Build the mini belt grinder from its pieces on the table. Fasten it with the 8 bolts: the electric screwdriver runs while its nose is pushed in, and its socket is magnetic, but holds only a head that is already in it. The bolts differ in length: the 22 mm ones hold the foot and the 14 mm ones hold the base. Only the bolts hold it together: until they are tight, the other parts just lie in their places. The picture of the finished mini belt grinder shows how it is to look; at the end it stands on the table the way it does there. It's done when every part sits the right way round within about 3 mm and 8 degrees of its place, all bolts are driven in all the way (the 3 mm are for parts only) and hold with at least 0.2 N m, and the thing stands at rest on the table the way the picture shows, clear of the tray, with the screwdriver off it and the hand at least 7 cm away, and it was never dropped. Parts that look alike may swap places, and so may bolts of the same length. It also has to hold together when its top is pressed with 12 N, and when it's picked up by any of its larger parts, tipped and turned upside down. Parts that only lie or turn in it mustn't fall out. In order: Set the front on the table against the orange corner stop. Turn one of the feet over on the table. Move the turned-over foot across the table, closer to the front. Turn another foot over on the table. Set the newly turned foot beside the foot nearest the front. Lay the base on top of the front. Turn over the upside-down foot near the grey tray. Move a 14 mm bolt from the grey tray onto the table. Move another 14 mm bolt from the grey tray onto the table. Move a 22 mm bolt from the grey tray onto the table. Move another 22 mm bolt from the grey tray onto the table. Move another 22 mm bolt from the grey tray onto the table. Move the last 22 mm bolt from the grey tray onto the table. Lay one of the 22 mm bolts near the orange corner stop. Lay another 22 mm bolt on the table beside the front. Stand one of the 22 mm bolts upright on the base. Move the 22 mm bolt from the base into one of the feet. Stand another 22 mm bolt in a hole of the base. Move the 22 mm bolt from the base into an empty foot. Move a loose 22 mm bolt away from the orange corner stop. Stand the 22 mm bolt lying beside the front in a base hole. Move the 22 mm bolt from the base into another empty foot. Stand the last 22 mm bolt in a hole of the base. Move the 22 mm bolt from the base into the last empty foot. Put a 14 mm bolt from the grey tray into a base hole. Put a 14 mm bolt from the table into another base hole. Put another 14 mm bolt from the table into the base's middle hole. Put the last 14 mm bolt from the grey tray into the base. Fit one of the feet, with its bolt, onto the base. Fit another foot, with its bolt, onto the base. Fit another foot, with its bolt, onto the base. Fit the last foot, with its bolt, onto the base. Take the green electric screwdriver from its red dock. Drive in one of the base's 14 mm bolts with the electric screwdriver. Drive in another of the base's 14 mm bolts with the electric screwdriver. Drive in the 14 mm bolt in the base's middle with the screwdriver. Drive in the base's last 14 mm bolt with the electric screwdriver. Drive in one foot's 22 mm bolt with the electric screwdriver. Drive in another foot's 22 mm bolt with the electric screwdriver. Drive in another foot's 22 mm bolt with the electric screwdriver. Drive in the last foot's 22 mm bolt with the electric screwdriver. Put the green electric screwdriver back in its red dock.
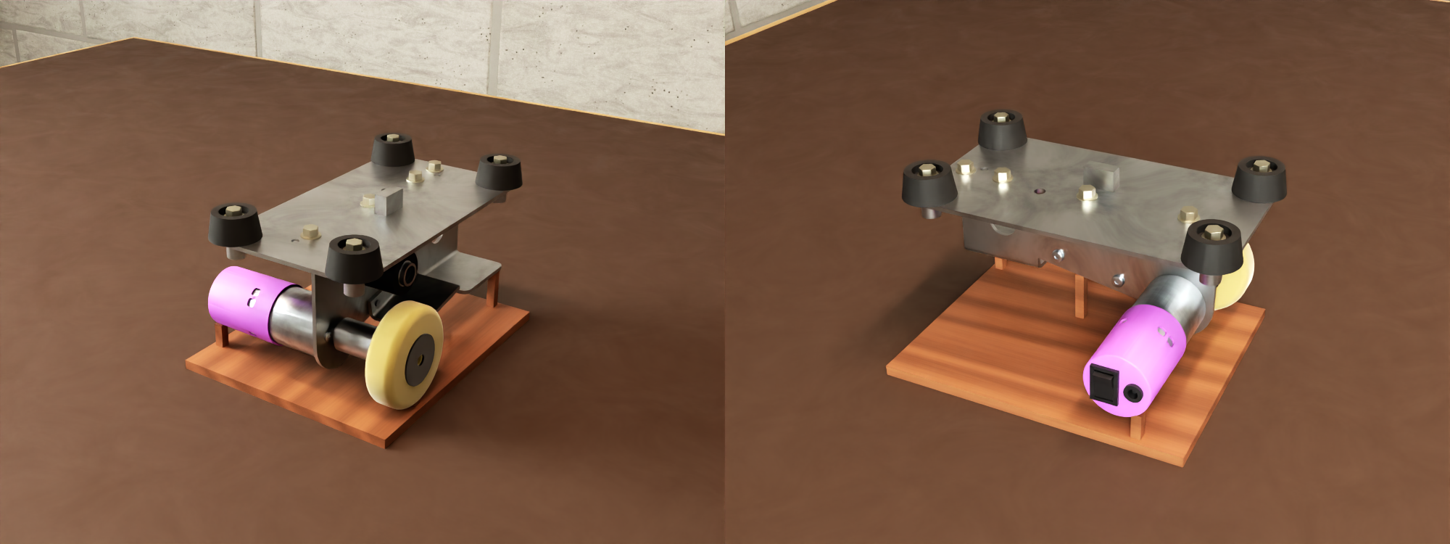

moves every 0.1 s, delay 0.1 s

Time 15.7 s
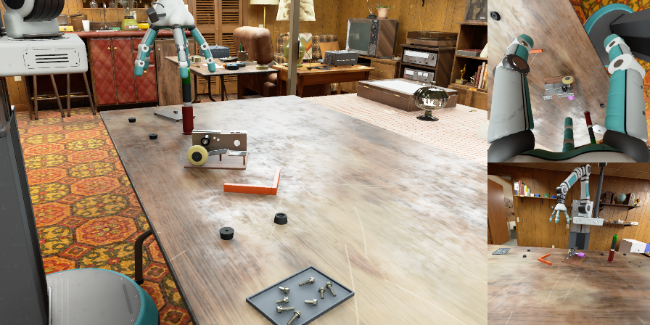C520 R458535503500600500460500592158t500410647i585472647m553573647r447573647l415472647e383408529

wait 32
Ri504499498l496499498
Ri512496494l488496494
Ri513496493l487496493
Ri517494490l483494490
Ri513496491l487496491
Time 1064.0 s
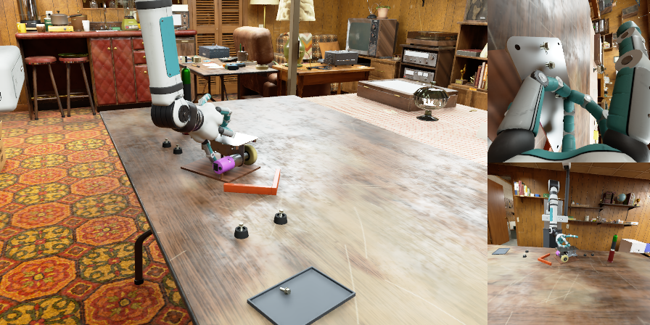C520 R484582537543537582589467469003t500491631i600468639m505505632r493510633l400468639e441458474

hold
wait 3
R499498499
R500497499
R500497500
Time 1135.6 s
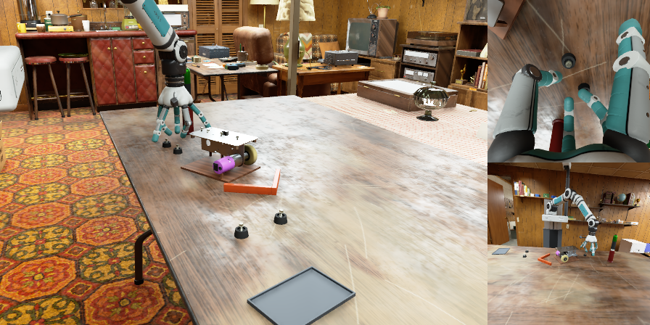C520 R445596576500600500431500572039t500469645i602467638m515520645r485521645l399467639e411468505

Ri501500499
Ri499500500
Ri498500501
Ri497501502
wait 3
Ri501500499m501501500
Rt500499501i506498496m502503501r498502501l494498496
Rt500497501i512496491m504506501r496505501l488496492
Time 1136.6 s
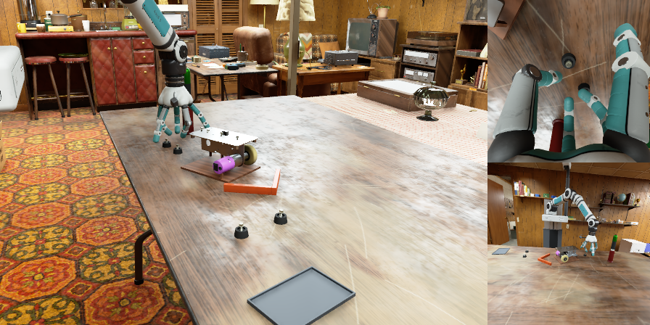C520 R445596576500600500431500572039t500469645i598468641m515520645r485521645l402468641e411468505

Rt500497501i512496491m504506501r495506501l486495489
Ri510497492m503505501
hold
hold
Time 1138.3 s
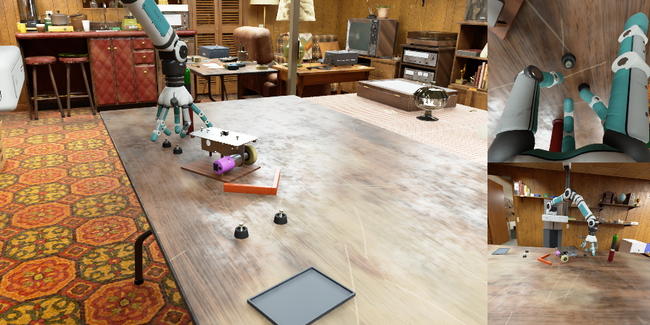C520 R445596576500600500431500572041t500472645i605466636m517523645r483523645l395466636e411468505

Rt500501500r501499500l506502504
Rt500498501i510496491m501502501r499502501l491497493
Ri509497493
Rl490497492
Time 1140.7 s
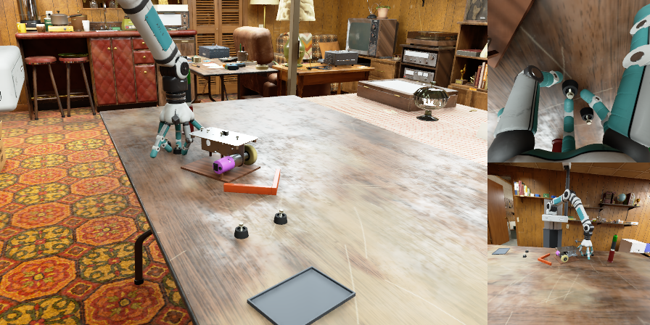C520 R447607568500600500431500572043t500471646i613463629m517524646r483524646l387463629e414471504

Rt500504500m498496500
Rr502496500
Rt500504500m497497500r502496500
Rt500504500m497497500r502496500
Rm497497500r503496500
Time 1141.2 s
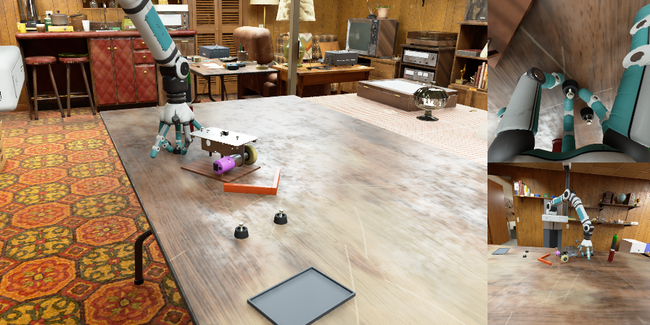C520 R447607568500600500431500572035t500475646i613463629m515521646r485521646l387463629e414471504

Rt500504500m497496500
Rt500504500m498496500r503497500
Rt500504500m497496500r503496500
Rt500499500m501500500
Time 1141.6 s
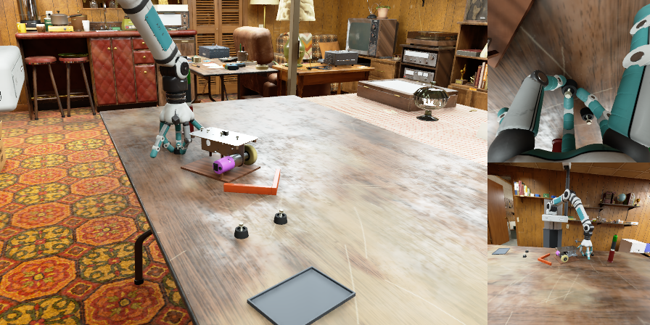C520 R447607568500600500431500572026t500479646i613463629m512517647r488517646l387463629e414471504

Rt500501500m500499500r500499500
Rt500504498i498501502m498497498r502498498l501500501
Rt500506498i496501504m497496498l504501504
Ri495502505r502497498l506502505
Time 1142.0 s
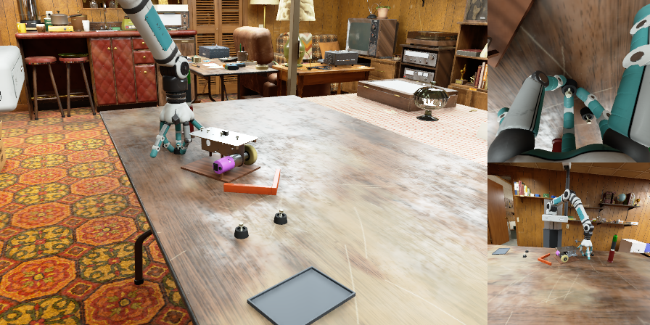C520 R447607568500600500431500572024t500480647i613463629m512517647r489515647l387463629e414471504

Ri494502505l506502505
Ri494502505l505502504
Ri494502505l506502505
Ri494502505l506502504
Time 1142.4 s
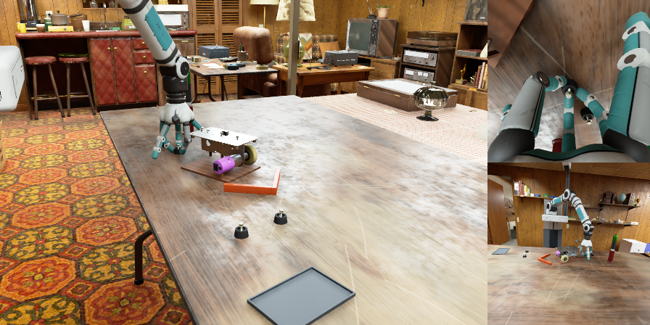C520 R447607568500600500431500572023t500481647i607465634m512517647r489515646l393465634e414471504

hold
Ri498501501l502500501
R499495499i500500499l503501502
R499488500i500500499
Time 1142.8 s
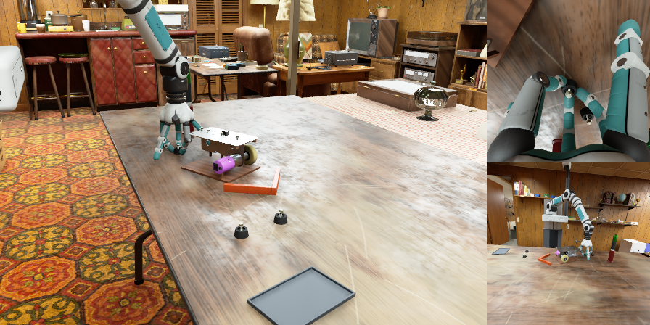C520 R447607568500600500431500572023t500481647i601467639m512517647r489515646l400468639e414471504

R500477499500503500500i497501502
R501469496500507500500
R503464493500513500500
R504463492500519500500
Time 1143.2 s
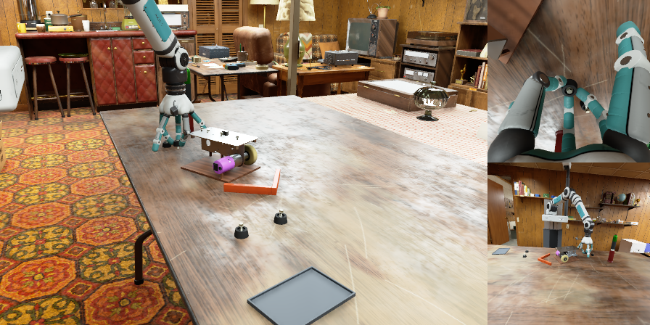C520 R447599568500600500435500576023t500481647i599468640m512517647r489515646l402468641e413465502

R505461492500523500500
R506459492500524500500
R508462490500524500500
R511469486500524501500
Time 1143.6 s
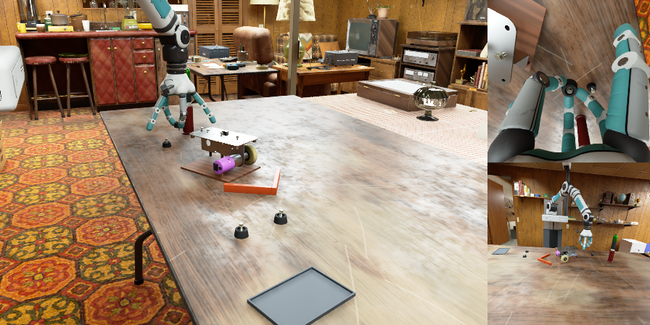C520 R450582565500600501462500592023t500481647i598468641m512517647r489515646l402468641e412452497

R516478481500524501500
R520486476499524500500
R524493472499524500500
R525497468500524500500
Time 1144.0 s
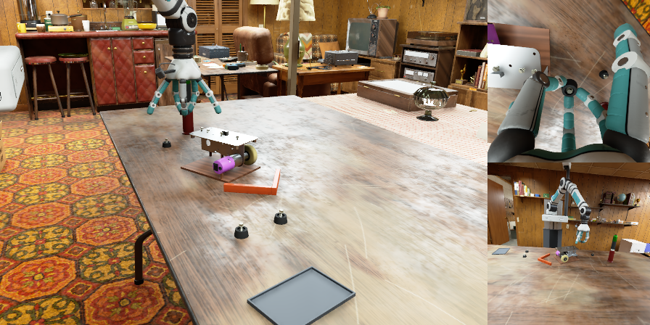C520 R456573557500600500497500600023t500481647i598469641m512517647r489515646l402468641e414445490

R526499468500524500500
R527499469500523500500
R527500470500523500500
R526499471500524499500
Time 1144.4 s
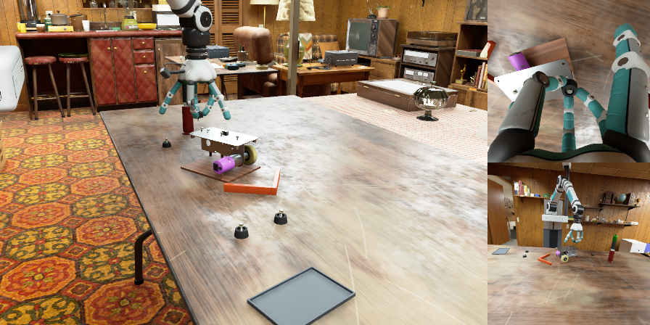C520 R468572545500600500532500595023t500481647i598469641m512517647r489515646l402468641e420443484

R525498471499524499500
R524497470500523500500r502498499
R524498470500523500500
R525499470500524500500
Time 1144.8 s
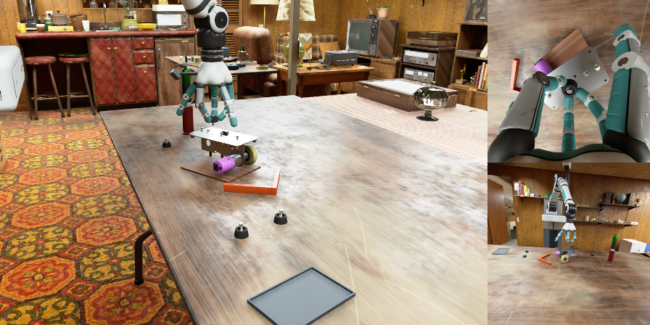C520 R479572533500600500563500577023t500481647i598469641m512517647r489515646l402468641e425442478

R525501470500524500500
R525501470500523500500
R520504476500518499500
R513510483500512499500
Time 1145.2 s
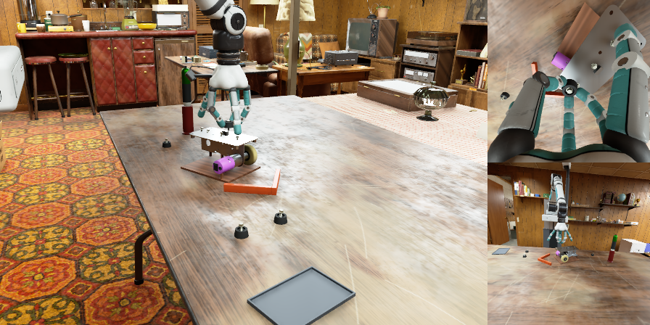C520 R489572522500600500584500554023t500481647i598469641m512517647r489516646l402468641e431442473

R507513491499506500500
R503512496
R500507498
hold
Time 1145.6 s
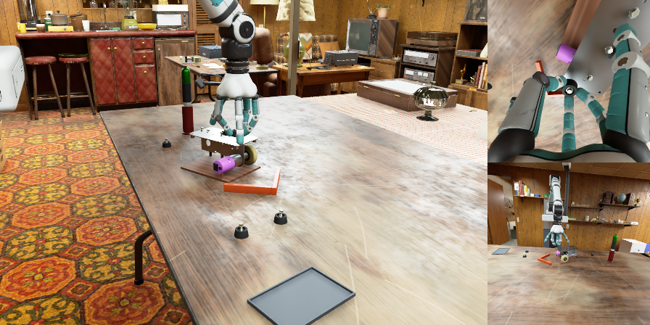C520 R495578516500600499592501540023t500481647i598469641m512517647r489516646l402468641e434446472

hold
hold
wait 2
R500499499501500500500
hold
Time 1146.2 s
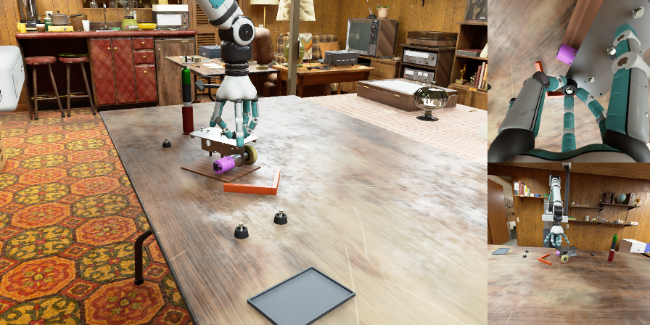C520 R495578516500600499591500540023t500481647i598469641m512517647r489516646l402468641e434446472

hold
hold
hold
R499501498
R499504498
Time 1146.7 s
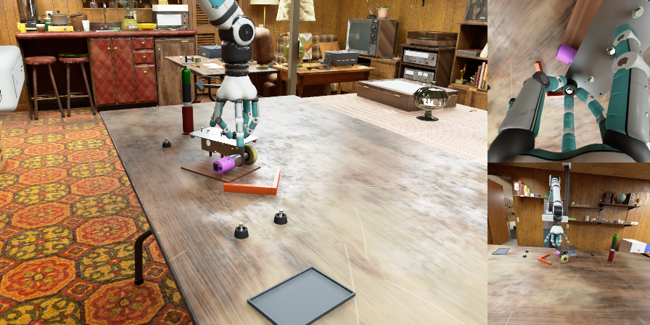C520 R495578516500600500591500540023t500481647i598469641m512517647r489516646l402468641e434446472

R499506498
R499507498
R499506499
R499504499
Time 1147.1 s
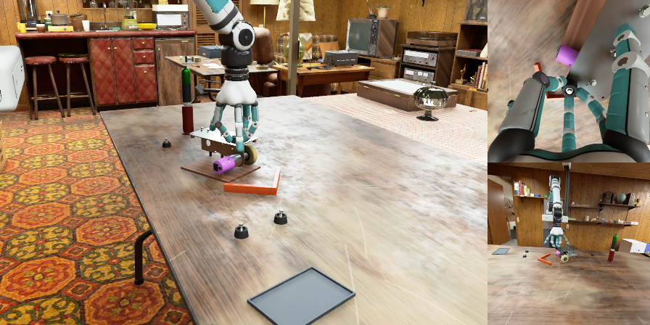C520 R494582516500600500591500540023t500481647i598469641m512517647r489516646l402468641e435447472

R499502499t500505497
Rt500504498r501497499
Rt500502499m499498499r501499499
Rt500499500m501500500r500500499
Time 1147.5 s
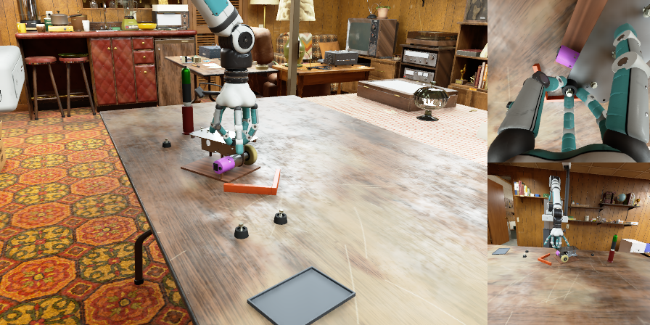C520 R494583516500600500591500540023t500481646i598469641m512517647r489516647l402468641e436448473

Rt500499500r500501500
Rt500499500m501501500r499501500
Rt500499500r499501500
Rt500498500m501502500r498502500
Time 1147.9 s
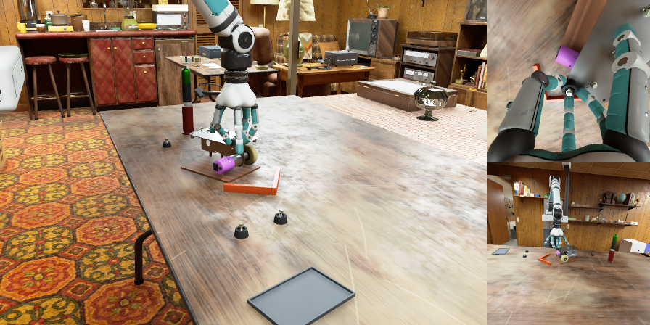C520 R494583516500600500591500540026t500479647i598469641m513518647r488517646l402468641e436448473

Rt500495500i503499498m503504500r497505500l497499498
Rt500495500i509497494r497505500l492497494
Rt500496500i511496491l489496492
Ri510497492l489497492
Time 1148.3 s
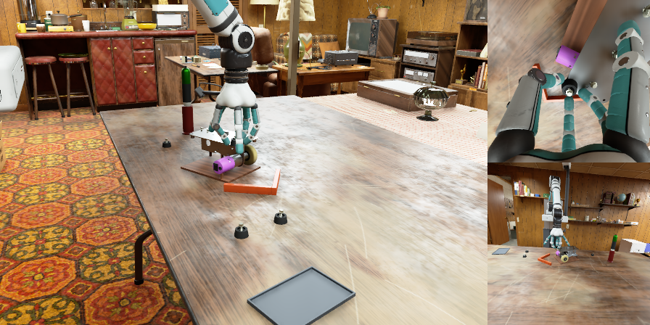C520 R494583516500600500591500540036t500474647i603467637m515521647r486521646l398467638e436448473

Rl493498494
Ri506498495l496499496
hold
Ri506498494l498499498
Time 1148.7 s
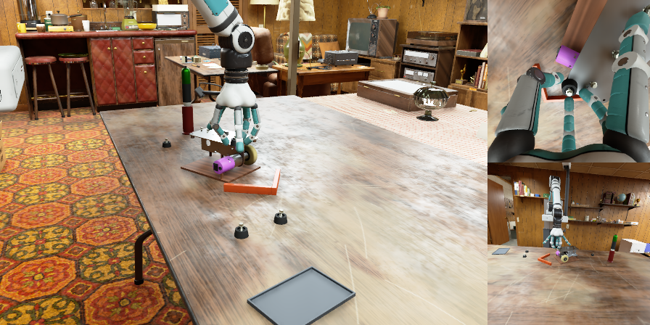C520 R494583516500600500591500540038t500473647i609465633m516522647r485522646l391465633e436448473

Ri504499496
Ri503499497
Ri502499498l496499496
hold
Ri503499497
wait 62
Rt500502500i501499498m498498500r500499501
Rt500505500m496495500r502496501
Rt500505500r502496500
Rt500505500m496495500r503495500
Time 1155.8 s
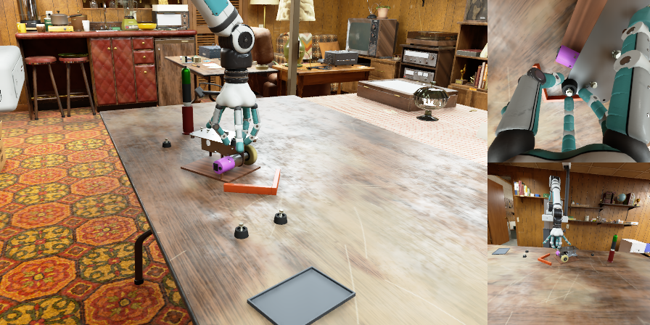C520 R494583516500600500591500540035t500475647i610464632m515520647r485521647l391465633e436448473

Rt500505500m496495500r504495500
Rt500505500i504499496m496495500r503495500
Rt500500499m499499499r504495499
Rr504494499
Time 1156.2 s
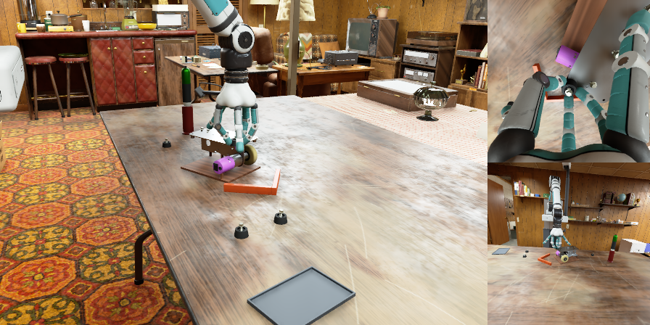C520 R494583516500600500591500540024t500480647i608464633m511516648r488516647l391465633e436448473

R500500498t500505498i504499497m497496498r502497498l497499497
R500499498t500507498i501500499m496494498r502498498l500499500
Rm497495498l499500499
Rt500500499m500500499r499502499
